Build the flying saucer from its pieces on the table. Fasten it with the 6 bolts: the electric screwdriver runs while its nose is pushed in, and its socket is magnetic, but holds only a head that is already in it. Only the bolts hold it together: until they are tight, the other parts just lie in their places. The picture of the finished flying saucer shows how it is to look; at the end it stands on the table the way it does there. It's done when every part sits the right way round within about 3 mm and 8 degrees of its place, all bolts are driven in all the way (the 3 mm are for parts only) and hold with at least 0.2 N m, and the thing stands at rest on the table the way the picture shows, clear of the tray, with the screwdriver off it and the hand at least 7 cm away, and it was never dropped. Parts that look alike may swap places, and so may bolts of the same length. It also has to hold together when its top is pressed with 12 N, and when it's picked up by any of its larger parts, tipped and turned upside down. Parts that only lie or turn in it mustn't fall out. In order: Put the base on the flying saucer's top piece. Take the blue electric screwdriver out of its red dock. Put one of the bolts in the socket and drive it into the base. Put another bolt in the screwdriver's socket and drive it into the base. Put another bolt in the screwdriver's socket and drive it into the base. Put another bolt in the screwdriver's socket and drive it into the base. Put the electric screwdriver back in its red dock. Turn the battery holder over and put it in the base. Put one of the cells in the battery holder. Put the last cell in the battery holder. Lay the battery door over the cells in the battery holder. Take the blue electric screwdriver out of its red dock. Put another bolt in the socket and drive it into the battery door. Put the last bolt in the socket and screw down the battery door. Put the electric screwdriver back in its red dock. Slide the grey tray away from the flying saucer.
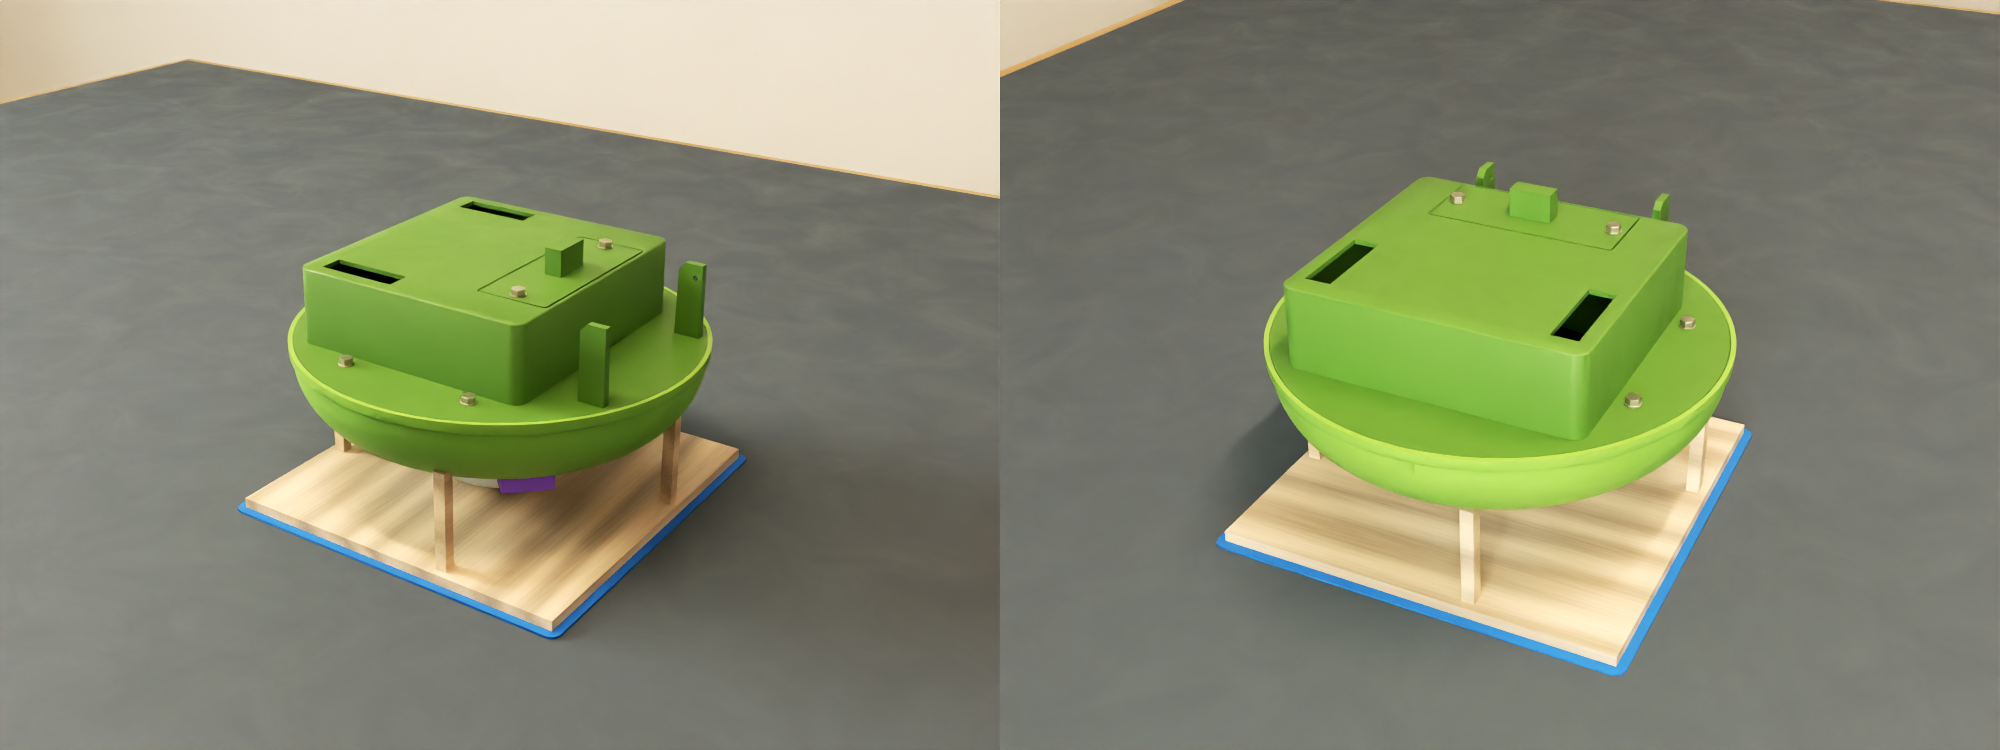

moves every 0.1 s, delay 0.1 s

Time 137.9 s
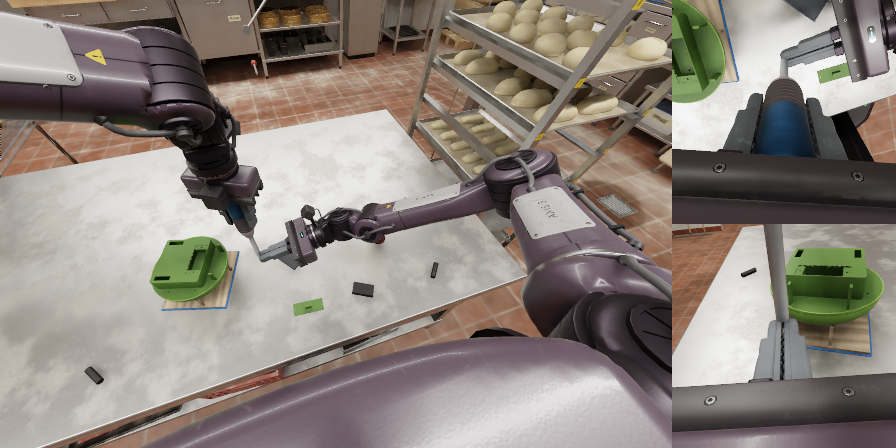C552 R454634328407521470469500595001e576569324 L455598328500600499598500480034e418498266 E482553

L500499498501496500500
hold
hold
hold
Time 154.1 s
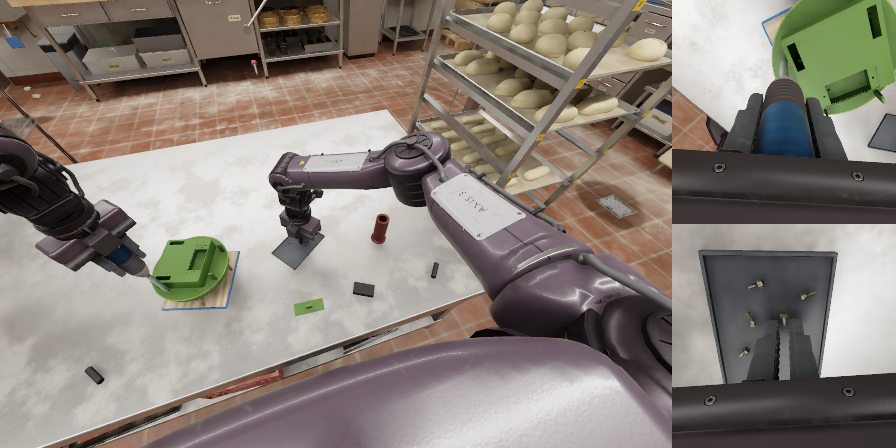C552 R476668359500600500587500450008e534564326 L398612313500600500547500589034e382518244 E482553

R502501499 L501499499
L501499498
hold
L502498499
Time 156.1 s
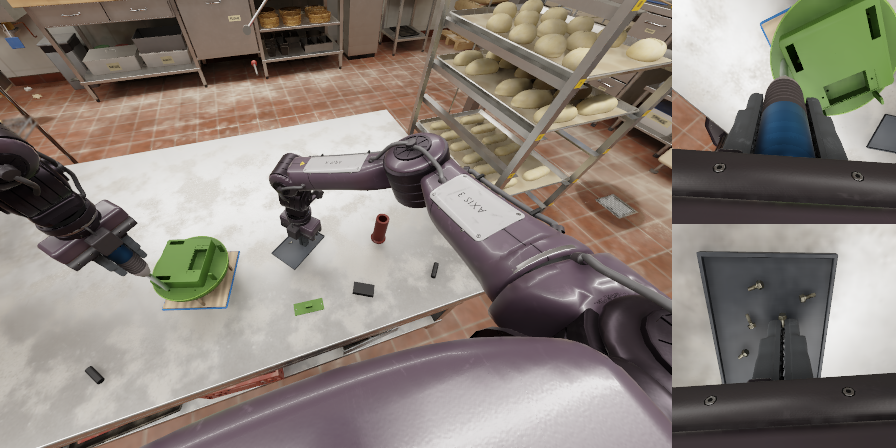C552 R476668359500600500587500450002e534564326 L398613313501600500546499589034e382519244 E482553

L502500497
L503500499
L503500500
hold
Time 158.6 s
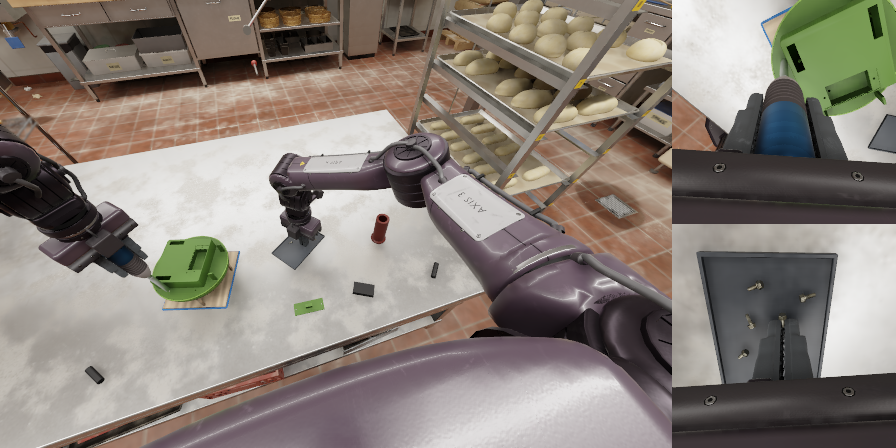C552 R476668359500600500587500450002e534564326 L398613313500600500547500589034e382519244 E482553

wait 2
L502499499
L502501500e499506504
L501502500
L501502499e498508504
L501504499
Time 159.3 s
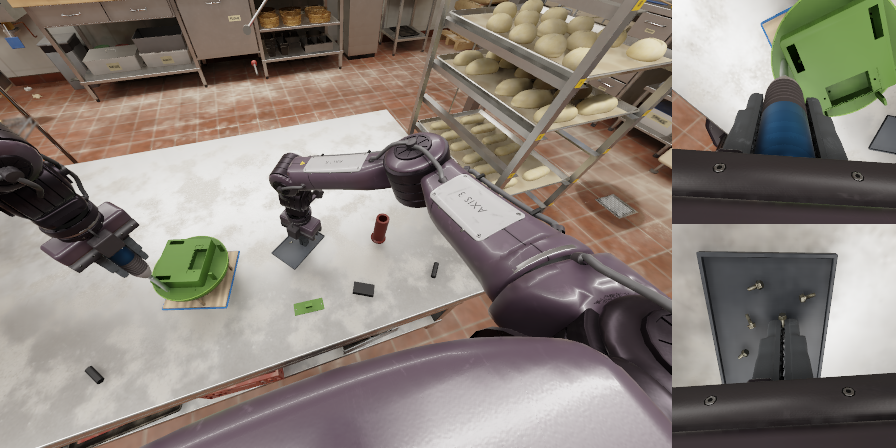C552 R476668360500600500587500450002e534564326 L398614313500600500547500588034e382520244 E482553

L501505499
hold
hold
L502503500
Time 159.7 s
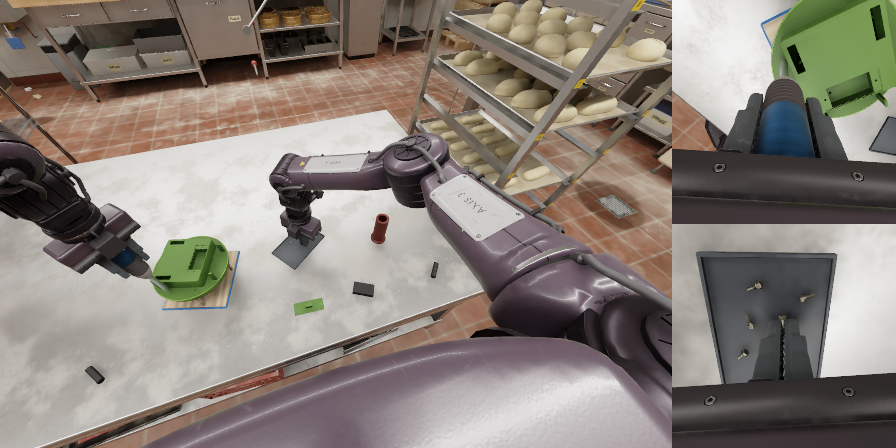C552 R476668360500600500587500450002e534564327 L398615313500600500546500589034e381522245 E482553

hold
hold
hold
hold
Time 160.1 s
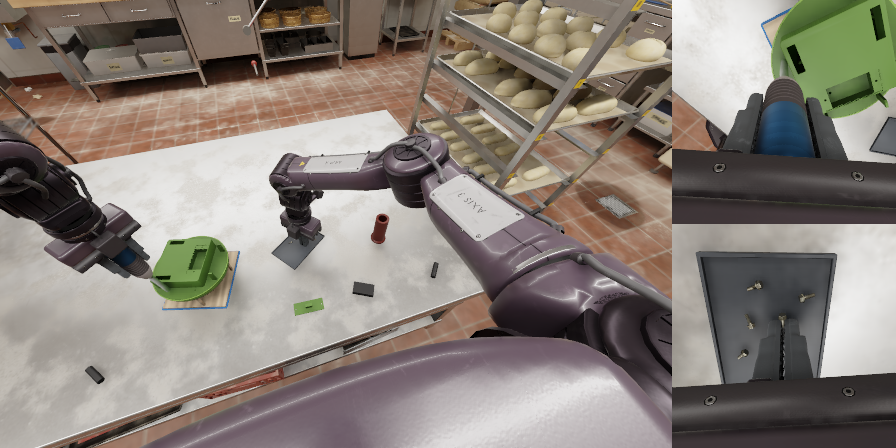C552 R476668360500600500587500450002e534564327 L398615313500600500546500589034e381522245 E482553

L501503499
hold
hold
L502503499
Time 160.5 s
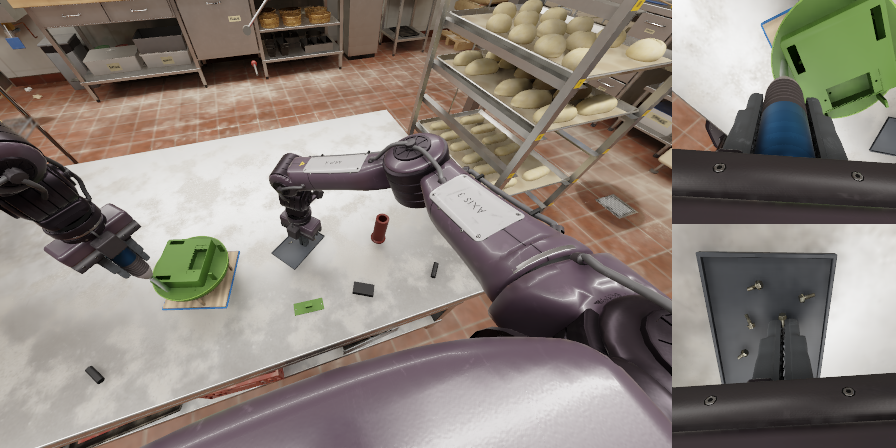C552 R476668360500600500587500450002e534564327 L398615313500600500546500589034e381522245 E482553

hold
hold
hold
hold
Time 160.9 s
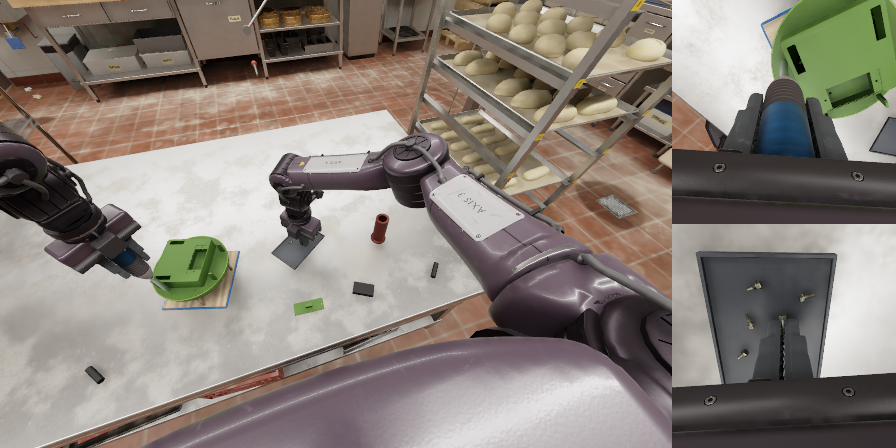C552 R476668360500600500587500450002e534564327 L398615313500600500546500589034e381522245 E482553

hold
L502503499
hold
hold
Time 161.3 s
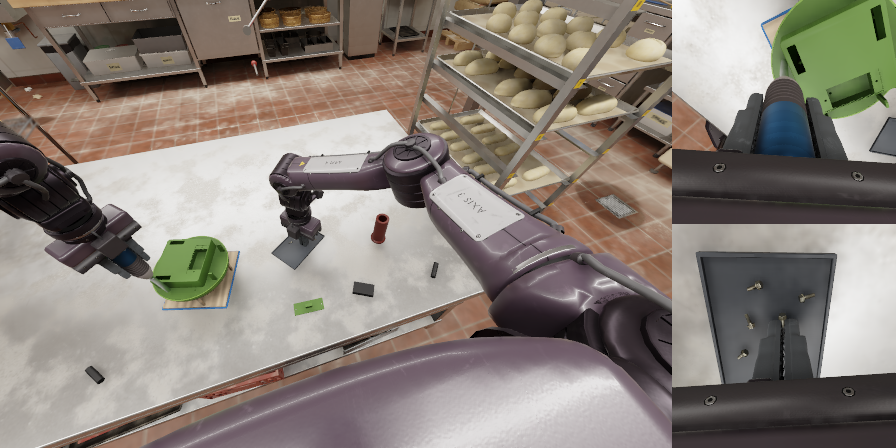C552 R476668360500600500587500450002e534564327 L398615313500600500546500589034e381522245 E482553

L501503500
hold
L501503499
hold
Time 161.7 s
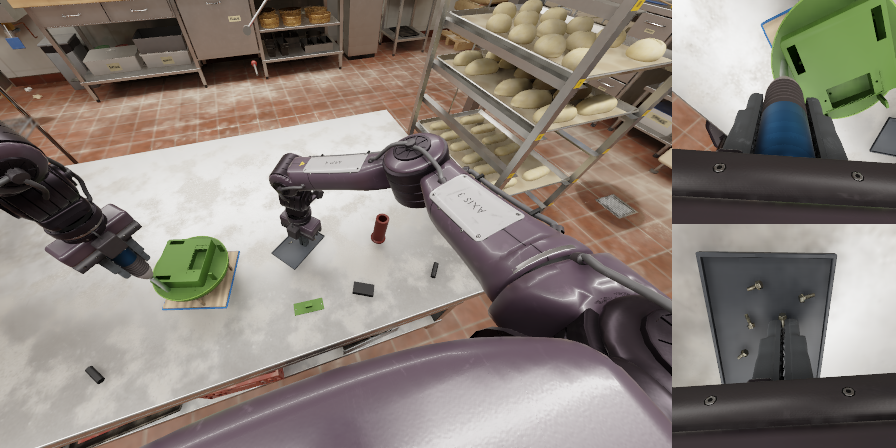C552 R476668360500600500587500450002e534564327 L398615313500600500546500589034e381522245 E482553

hold
hold
hold
L502503499
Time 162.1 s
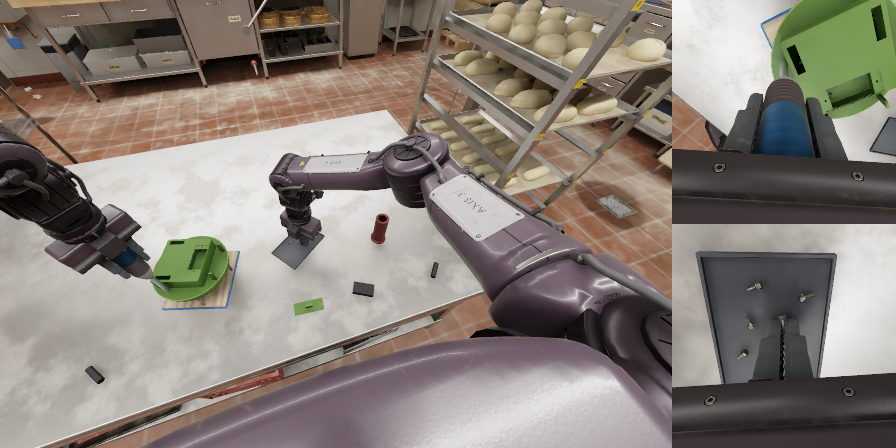C552 R476668360500600500587500450002e534564327 L398615313500600500546500589034e381522245 E482553

hold
hold
hold
hold
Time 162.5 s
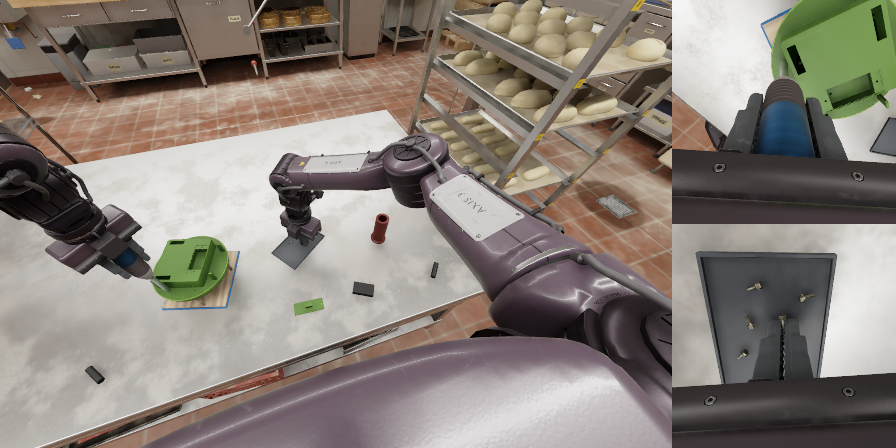C552 R476668360500600500587500450002e534564327 L398615313500600500546500589034e381522245 E482553

hold
hold
hold
hold
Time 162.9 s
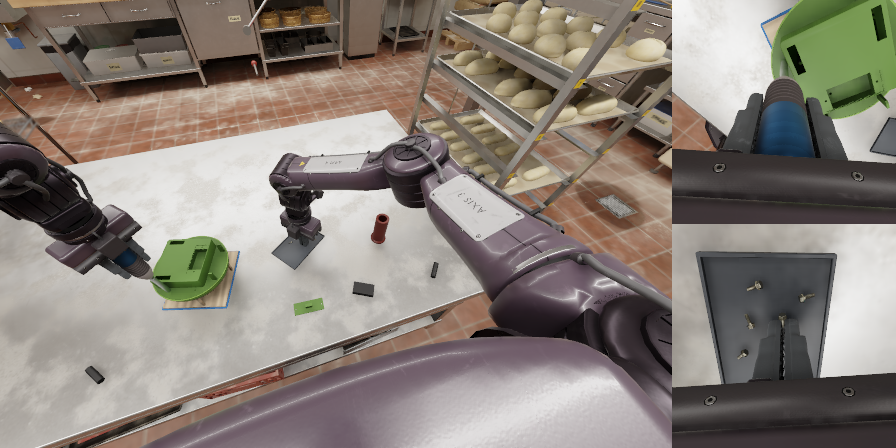C552 R476668360500600500587500450002e534564327 L398616313500600500546500589034e381522245 E482553

hold
hold
hold
hold
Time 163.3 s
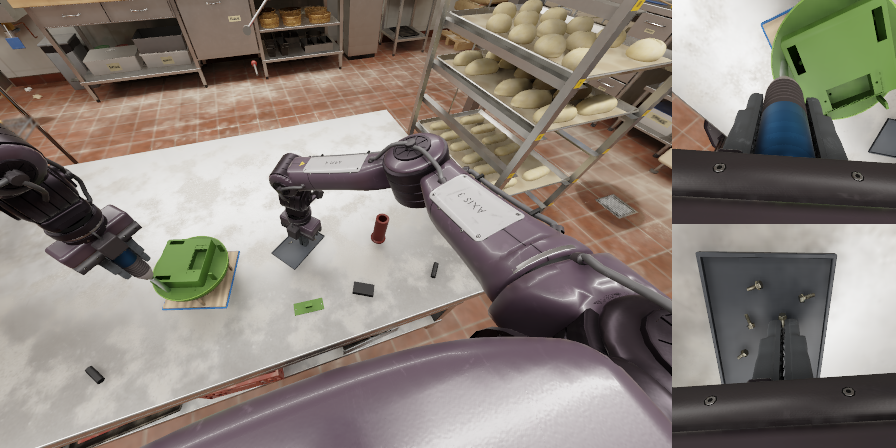C552 R476668360500600500587500450002e534564327 L398616313500600500546500589034e381522245 E482553

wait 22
R501499499
R501496498500499500500 L501500499
R499491496499494503500 L501494499
R497487494499487507500 L502489498
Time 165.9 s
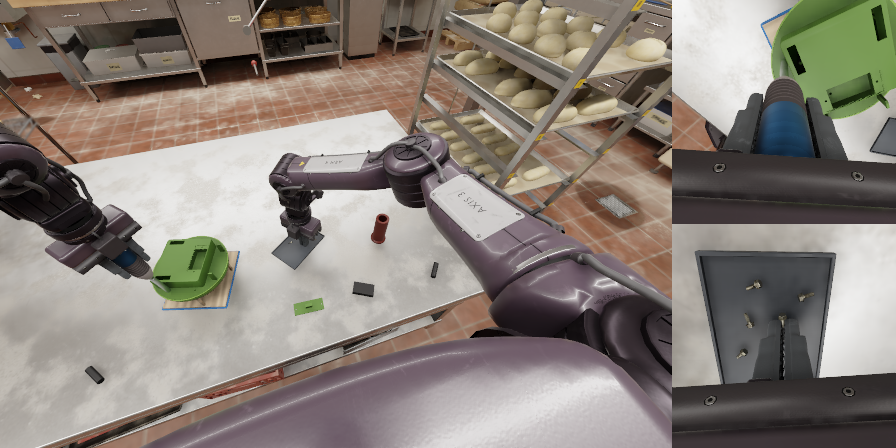C552 R476667359501600500587499451002e534564326 L398615313500600500546500589034e381522245 E482553

R494485489498478513500e526487507 L503480498
R491482484498469519500 L505472498500499501500
R489482481501463523500 L512471502500496501500
R487482480504461526500 L520474507500492500500
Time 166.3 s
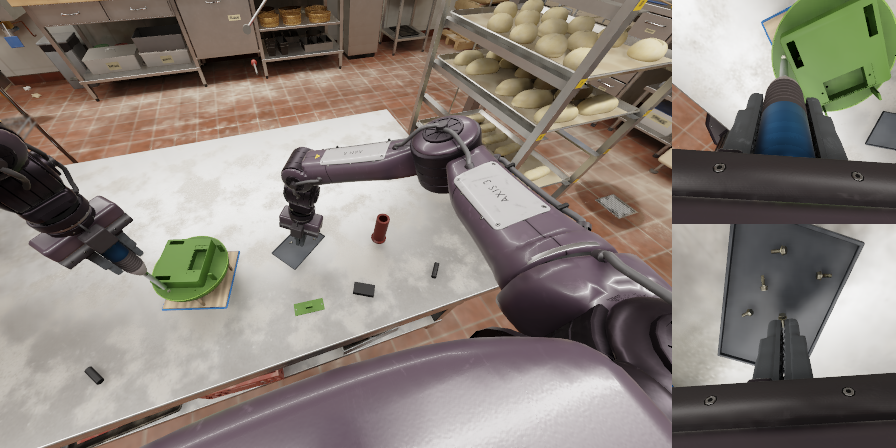C552 R473661355483598495597516481002e546558329 L399608312500600500546500589034e381520242 E482553

R486482480507460528500 L529478514500487500500
R486481481510461529500 L537482519500483500500e521483527
R487481481514464530500 L543485521500481500500e526481531
R488481480517466531500 L545485522500480500500e528485532
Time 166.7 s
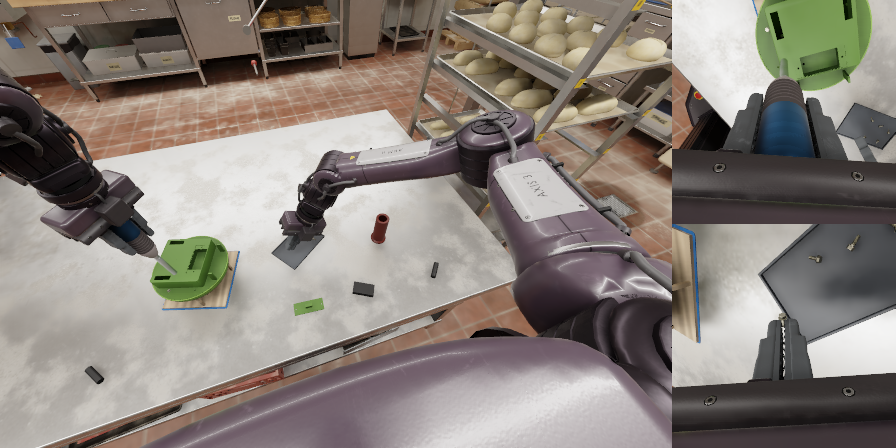C552 R466653346451586484577551540002e562557329 L410599318500600500528500596034e387514249 E482553

R488481479520468532500 L545486523500479500500e532486531
R487480480522471533500 L545486524500479500500
R488480480524475534500 L543487523500480500500e534493530
R488479480527478534500 L542489522501481500500e536491526
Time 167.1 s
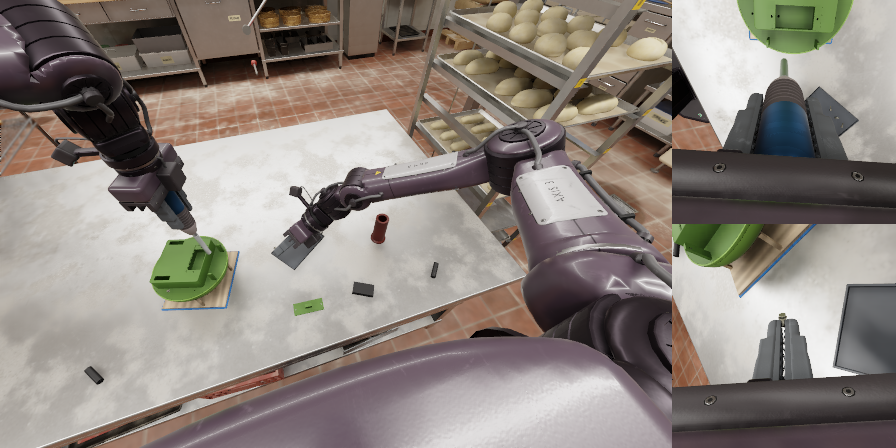C552 R460645338425562476519555581002e572560327 L430593329499600500497500600034e399508262 E482553

R490481481527482532500 L538492516501483500500
R491482482525486530500 L534496509501487500500
R493486486520491523500 L525502501500492499500
R496491491513495515500 L517506494500496499500e507503507
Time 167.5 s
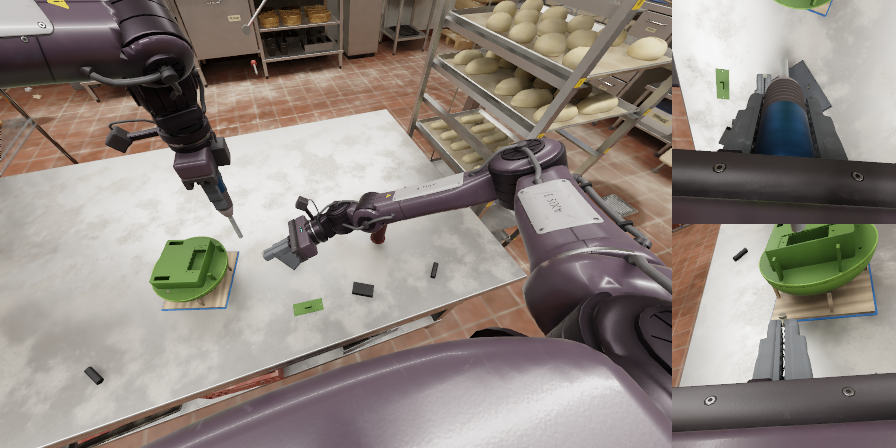C552 R455636330410531471475516595002e576566324 L447590337499600500472499596034e411506271 E482553

R497496495507498508500 L510507492
L506504493
L503501496
hold
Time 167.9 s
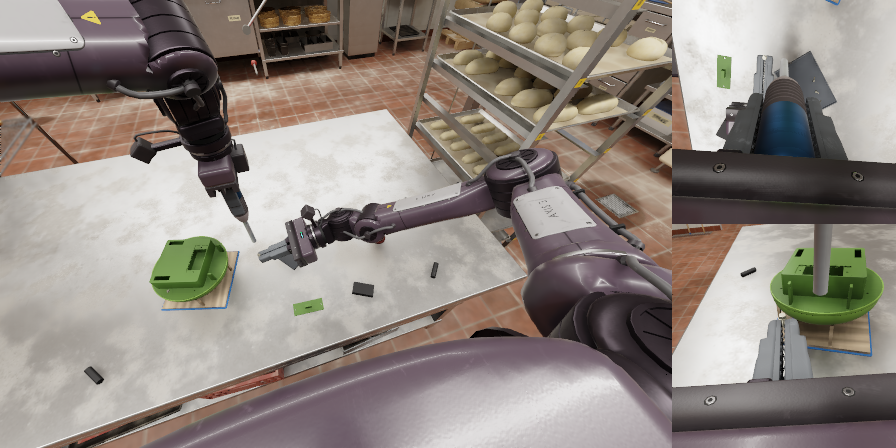C552 R454634328407521470469500595002e576569324 L453593335499600500469499595034e413507272 E482553

L500499498
hold
hold
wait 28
L501499494
